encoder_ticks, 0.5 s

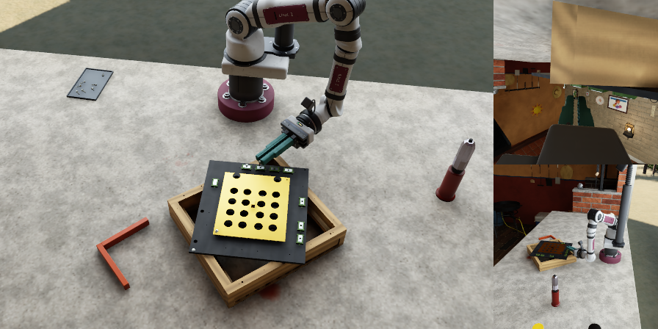R joints -62 60 125 -108 97 -23, 314 89 101, 75 -65 -14, 66 75 2, 6. Camera 1135 169 966, -67 -10 -73, -15 99 0
1340,2725,3471,824,3149,1783,6

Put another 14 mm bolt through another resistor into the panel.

1340,2732,3461,824,3149,1780,0
